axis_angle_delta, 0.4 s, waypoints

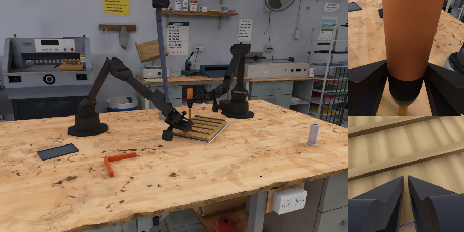R 330 -4 796, -37 65 -67, 87 49 0, 4. L 179 71 909, -28 -90 -34, -95 30 0, 30. Camera 1417 -471 1230, -90 33 -29, 34 94 1

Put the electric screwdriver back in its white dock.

right position: 0.0 0.0 0.0
left position: 0.0 0.0 0.4; rotation: -0.09 0.09 0.99 0.8; gripper: 2.0
